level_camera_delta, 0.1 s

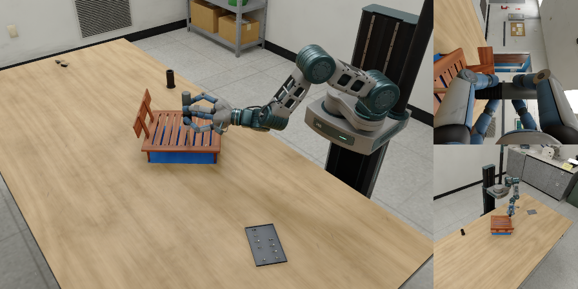R -100 754 1184, -97 0 24, 16 -71 68, 41, tips 0 -31 156, 30 0 157, 0 30 157, -30 0 156. Base. Camera 1746, 0 61 79, 100 0 0

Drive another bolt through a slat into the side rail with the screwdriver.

R501500500500500500485t501520491i459508474m510458472r529509485 B500500500
